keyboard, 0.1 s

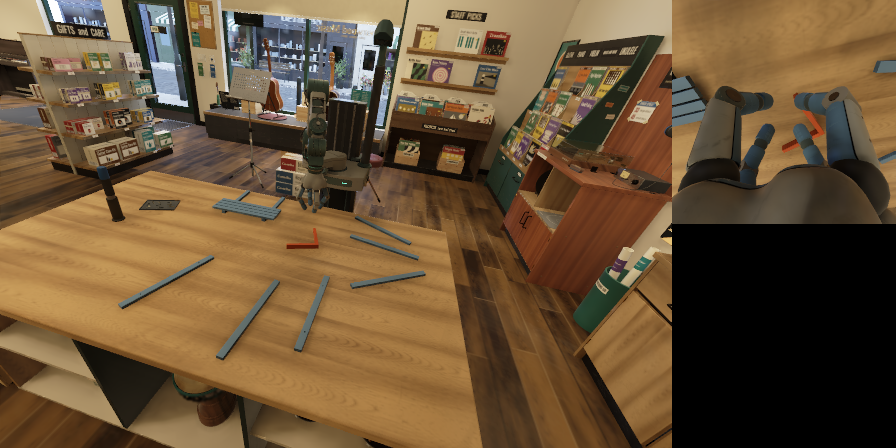R -46 574 1104, -1 100 0, 31 0 -95, 46, tips 0 -32 158, 32 0 158, 0 33 158, -33 0 158. Base. Camera 695, 5 51 86, 99 -10 0

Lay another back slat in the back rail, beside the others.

> d22 r1 s2 e1 x1
